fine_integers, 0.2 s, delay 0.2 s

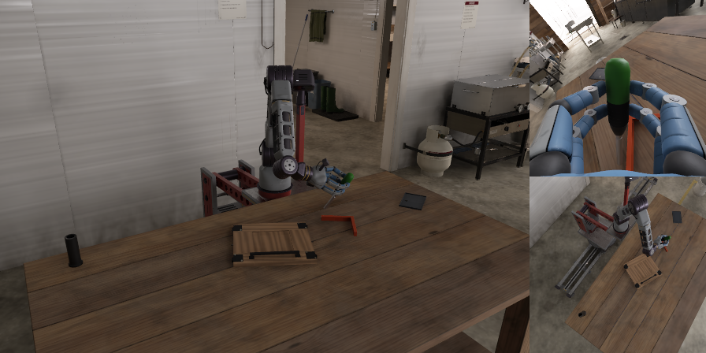R 784 28 185, 27 90 -35, 83 -40 -39, 24, tips 19 -20 146, 18 20 145, -18 20 145, -18 -20 146. Base. Camera 2023 -1037 881, -80 46 -38, 50 87 0
78448,2805,18471,-18689,-8460,-9327,2428,1884,-1984,14585,1842,2044,14535,-1842,2031,14515,-1842,-2006,14557,0,0,0

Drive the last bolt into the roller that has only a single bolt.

81405,12069,17760,-17937,-8102,-8192,965,1887,873,13237,1842,-2054,12132,-1842,-1975,12211,-1842,2085,12063,0,8,3
